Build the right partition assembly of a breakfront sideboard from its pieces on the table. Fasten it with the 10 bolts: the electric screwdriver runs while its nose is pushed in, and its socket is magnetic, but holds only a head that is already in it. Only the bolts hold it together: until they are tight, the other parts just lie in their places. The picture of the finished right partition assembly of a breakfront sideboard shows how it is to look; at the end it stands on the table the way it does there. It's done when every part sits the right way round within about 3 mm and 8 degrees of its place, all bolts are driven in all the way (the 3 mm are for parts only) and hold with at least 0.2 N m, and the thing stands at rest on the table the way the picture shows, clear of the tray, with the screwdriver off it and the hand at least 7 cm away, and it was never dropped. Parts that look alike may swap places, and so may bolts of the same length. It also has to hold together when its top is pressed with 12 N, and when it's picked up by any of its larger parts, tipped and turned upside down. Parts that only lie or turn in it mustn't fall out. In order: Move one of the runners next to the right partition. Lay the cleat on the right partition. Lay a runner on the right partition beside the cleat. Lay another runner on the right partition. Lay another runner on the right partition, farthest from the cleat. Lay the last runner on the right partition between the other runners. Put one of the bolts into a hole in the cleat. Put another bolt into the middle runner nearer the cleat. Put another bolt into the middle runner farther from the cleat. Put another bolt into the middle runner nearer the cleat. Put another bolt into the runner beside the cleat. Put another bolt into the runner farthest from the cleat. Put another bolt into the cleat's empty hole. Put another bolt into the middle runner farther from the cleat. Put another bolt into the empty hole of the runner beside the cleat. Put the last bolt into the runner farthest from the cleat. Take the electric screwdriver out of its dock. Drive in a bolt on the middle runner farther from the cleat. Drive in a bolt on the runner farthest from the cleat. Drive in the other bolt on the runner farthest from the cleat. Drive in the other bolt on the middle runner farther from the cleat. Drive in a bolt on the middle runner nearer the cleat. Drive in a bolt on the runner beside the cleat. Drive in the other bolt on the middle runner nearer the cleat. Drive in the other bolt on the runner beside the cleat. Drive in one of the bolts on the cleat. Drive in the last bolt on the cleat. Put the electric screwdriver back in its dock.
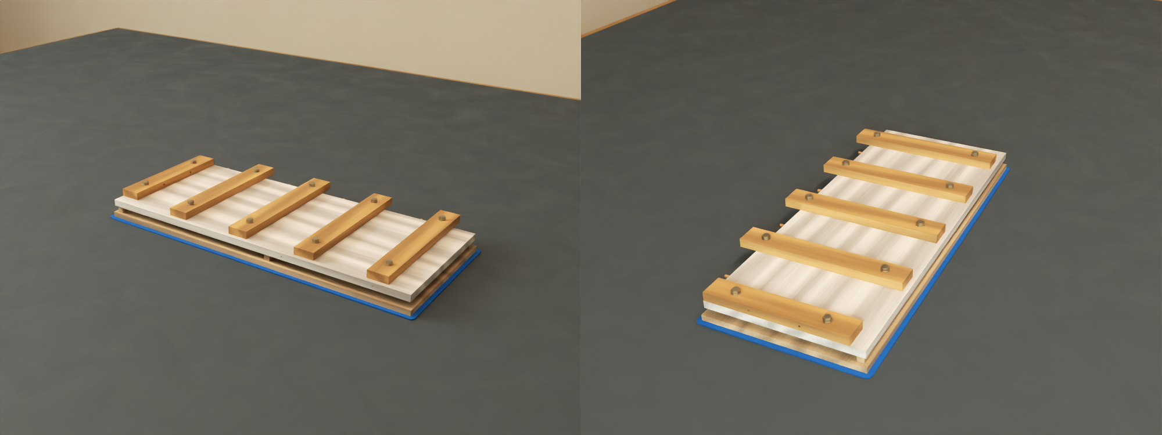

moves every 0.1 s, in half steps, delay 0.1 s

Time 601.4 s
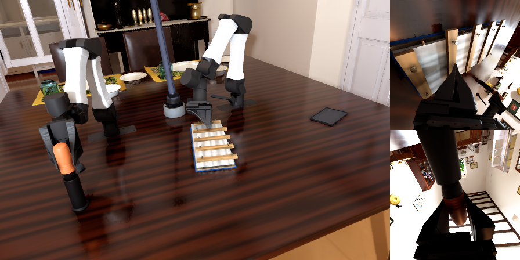C528 R410601400538500408592500538037 L504630499492576436489435425000

hold
hold
hold
hold
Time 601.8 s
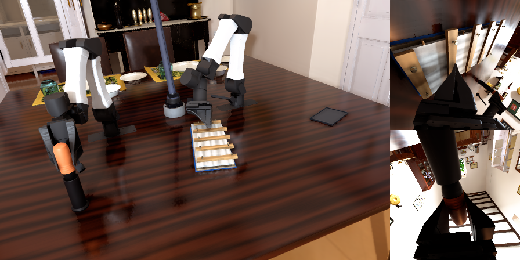C528 R410601400538500408592500538037 L504630499492576436489435425000

hold
hold
hold
hold
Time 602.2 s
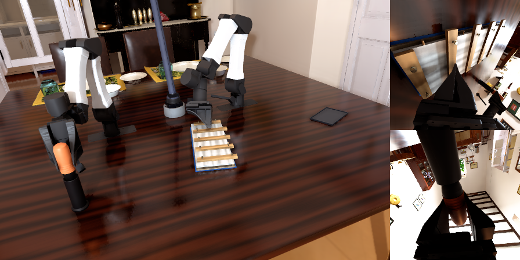C528 R410601400538500408592500538037 L504630499492576436489435425000

hold
hold
hold
hold
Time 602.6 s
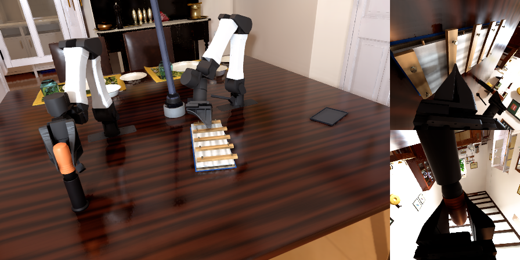C528 R410601400538500408592500538037 L504630499492576436489435425000

hold
hold
hold
hold
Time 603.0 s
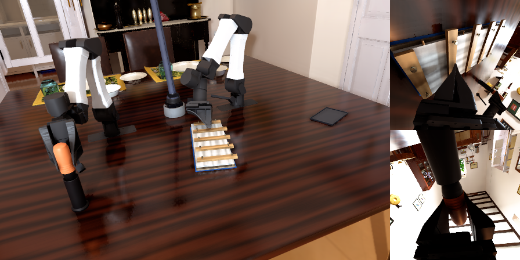C528 R410601400538500408592500538037 L504630499492576436489435425000

hold
hold
hold
hold
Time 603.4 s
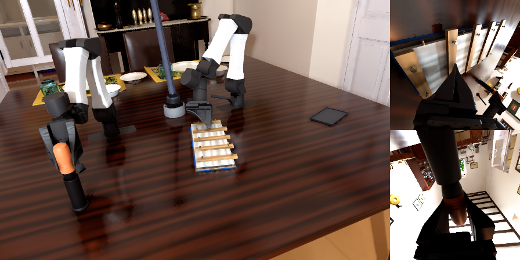C528 R410601400538500408592500538037 L504630499492576436489435425000

hold
hold
hold
hold
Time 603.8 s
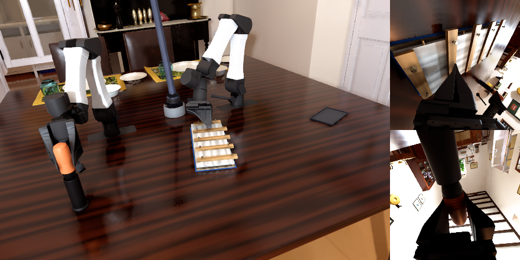C528 R410601400538500408592500538037 L504630499492576436489435425000

R500496494
R499462492489502501500
R499420489477502501500
R499400489475502502500
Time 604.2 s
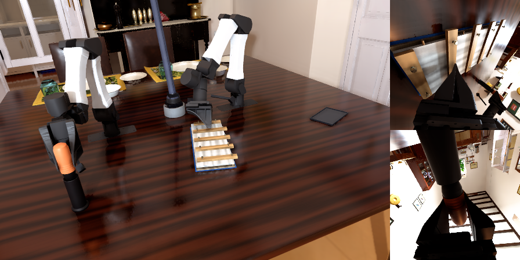C528 R410600400538500408592501538037 L504630499492576436489435425000

R498390490472502502500
R499380489
R499374489
R498368490
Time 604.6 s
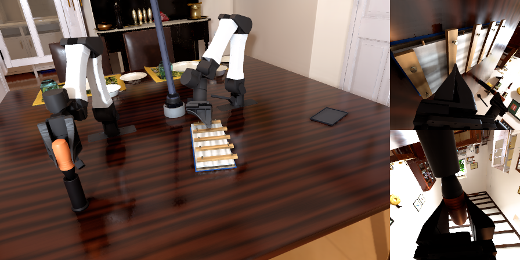C528 R410596400538500408592500538037 L504630499492576436489435425000

R498366493
R501362496
R500358497
R500362497
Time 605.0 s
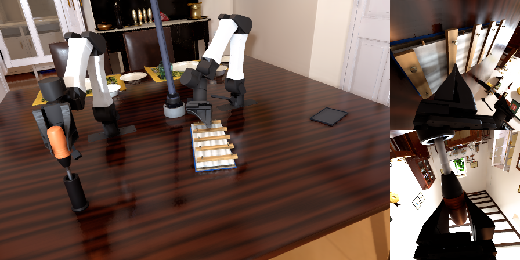C528 R410586400538500407593501538037 L504630499492576436489435425000

R503368497
R501364499
R503356500
R530358505472490502500
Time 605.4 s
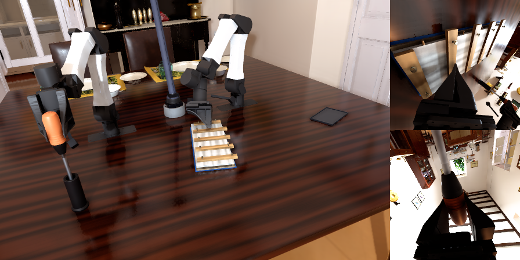C528 R410576400538500407593500538037 L504630499492576436489435425000

R569374513472476502500
R599410518473466500500
R610446520477462499500
R614462526477462499500
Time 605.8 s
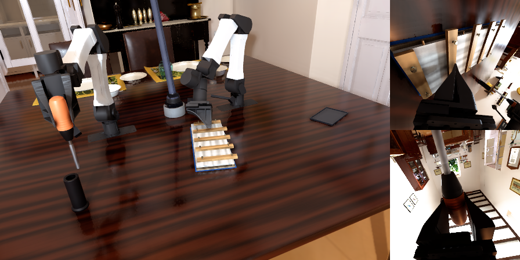C528 R423569402551499414586500551037 L504630499492576436489435425000

R612470530479462497500
R611476537481460497500
R609480540481460497500
R606478546481462497500
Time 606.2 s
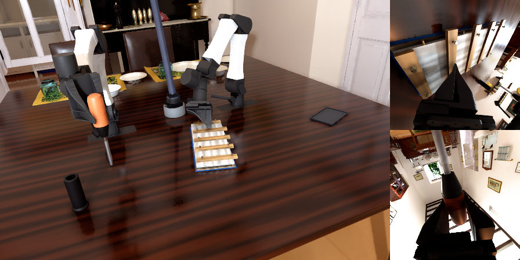C528 R444572408571498430570500571037 L504630499492576436489435425000

R604476552480462496500
R600472559480460496500
R596472563480460493500
R591474569480462493500
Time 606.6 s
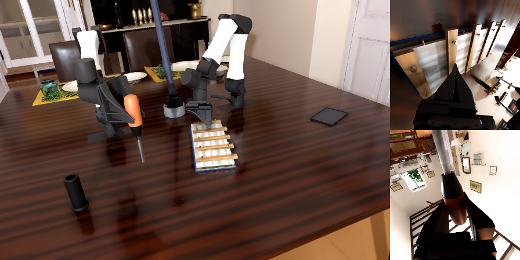C528 R464577419587499450550499587037 L504630499492576436489435425000

R588478572481462491500
R584480577483460493500
R580480581483460493500
R575482585484462491500
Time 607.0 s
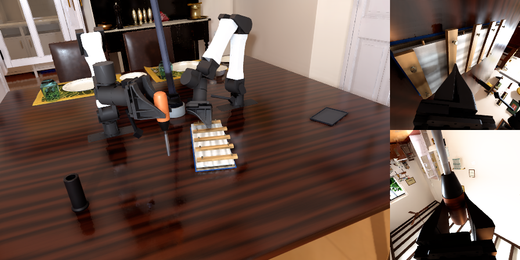C528 R480581434596499474526499596037 L504630499492576436489435425000

R571482586482462490500
R562484584482464490500
R555482583485464490500
R544482577485468490500
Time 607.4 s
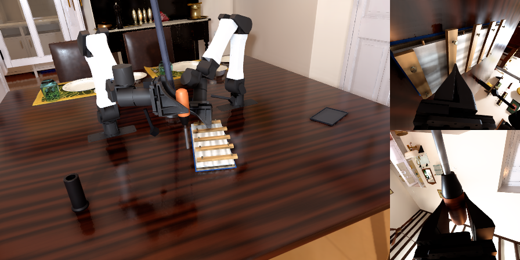C528 R492585450600498497503499600037 L504630499492576436489435425000

R537482567485472490500
R529484558485478490500
R524486545487482488500
R516488530485488487500
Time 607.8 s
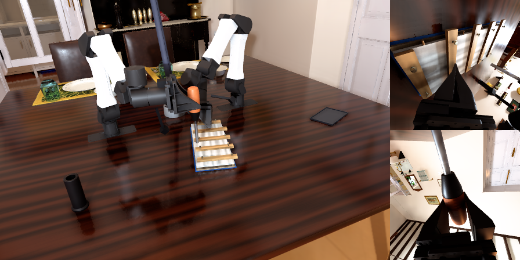C528 R498588463599499514486499599037 L504630499492576436489435425000

R511488515
R506482505487496488500
R506474502
hold
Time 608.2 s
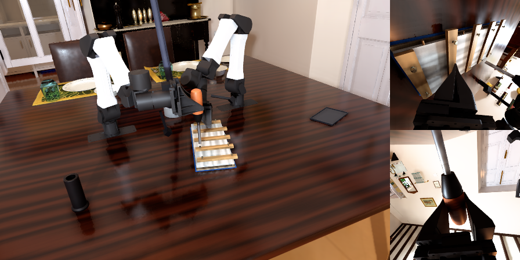C528 R499591466598498518482499598037 L504630499492576436489435425000

hold
hold
hold
hold
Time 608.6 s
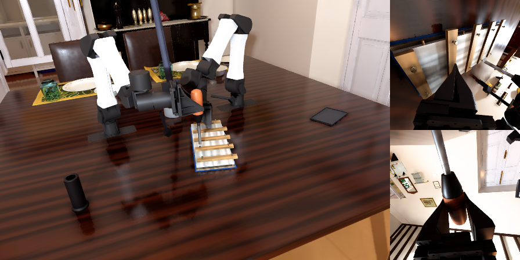C528 R499591466598498518482499598037 L504630499492576436489435425000

hold
hold
hold
hold
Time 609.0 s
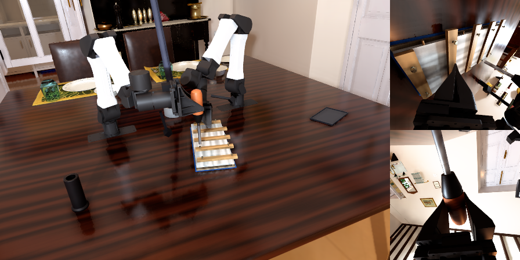C528 R499591466598498518482499598037 L504630499492576436489435425000

hold
hold
hold
hold
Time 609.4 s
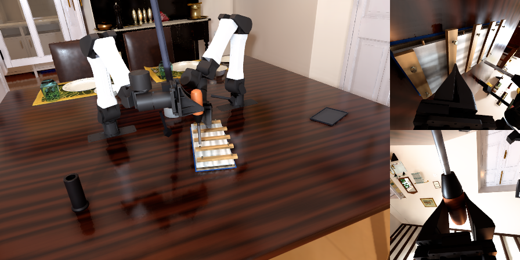C528 R499591466598498518482499598037 L504630499492576436489435425000

hold
hold
hold
hold
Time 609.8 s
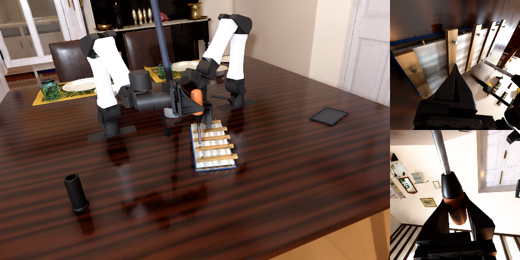C528 R499591466598498518482499598037 L504630499492576436489435425000

hold
hold
hold
hold
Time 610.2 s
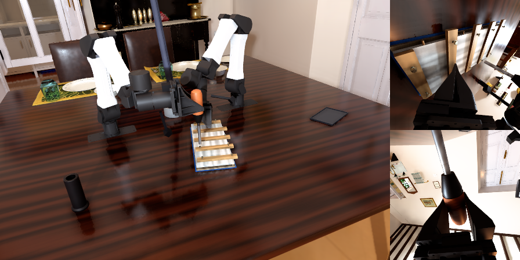C528 R499591466598498518482499598037 L504630499492576436489435425000

hold
hold
hold
hold
R505468497487500488500
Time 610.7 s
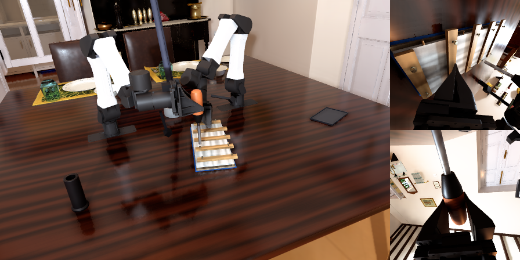C528 R499591466598498518482499598037 L504630499492576436489435425000

R503468487487504488500
R504468480488506489500
R506470481488506489500
R506472481
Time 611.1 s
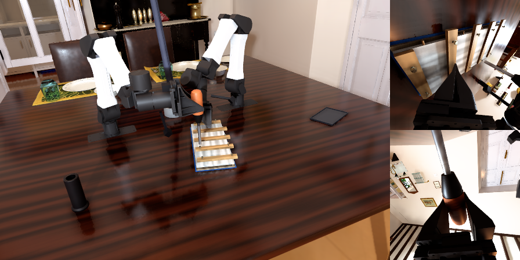C528 R499592465599499516484498599037 L504630499492576436489435425000

R505472483488504489500
R503476487491502492500
R501492496497500497500
R500504500501500501500
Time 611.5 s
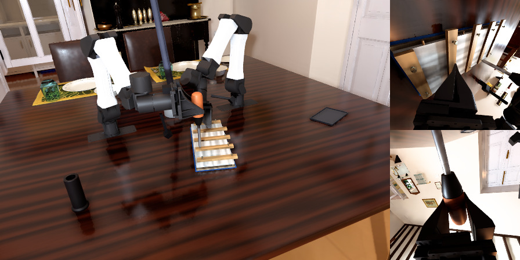C528 R499594464599500515485496599037 L504630499492576436489435425000

R499502499
R499502499
hold
hold
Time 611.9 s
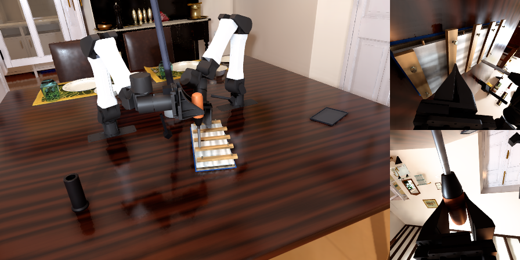C528 R499594464599500515485496599037 L504630499492576436489435425000

hold
hold
hold
hold
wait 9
